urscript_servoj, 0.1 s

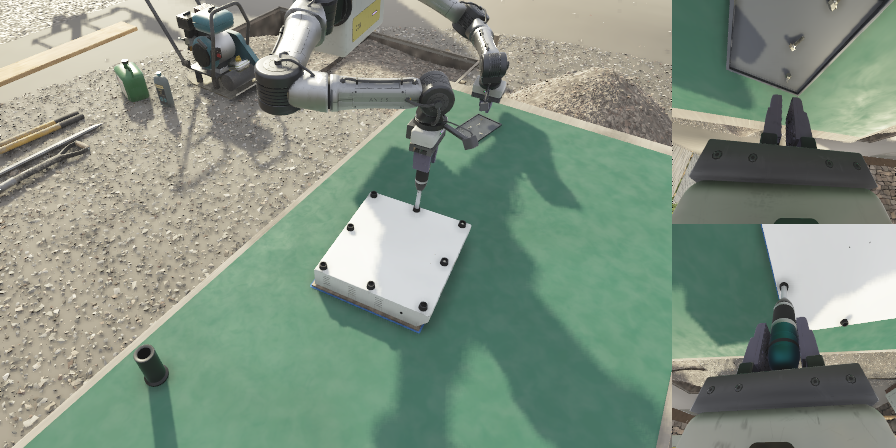R joints 80 78 -81 105 87 -89 29, 454 -475 218, 0 0 -100, -3 -100 0, 31. L joints 56 28 -76 99 53 -106 153, 485 137 50, 2 27 -96, -100 6 0, 10. Torso joints 313. Base. Camera 667 -1350 878, -32 63 -70, 89 45 -1
servoj([1.3913, 1.3575, -1.4192, 1.8297, 1.5252, -1.5525, 0.5021]) # right
rq_move(171) # right
servoj([0.9787, 0.4807, -1.3325, 1.7257, 0.9252, -1.8431, 2.6660]) # left
rq_move(229) # left
set_torso([0.313])
set_base([0.000, 0.000, 0.0000])

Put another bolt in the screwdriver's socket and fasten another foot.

servoj([1.3860, 1.3578, -1.4231, 1.8315, 1.5240, -1.5463, 0.5030]) # right
rq_move(255) # right
servoj([0.9784, 0.4827, -1.3325, 1.7282, 0.9254, -1.8439, 2.6664]) # left
rq_move(228) # left
set_base([0.000, 0.000, 0.0006])
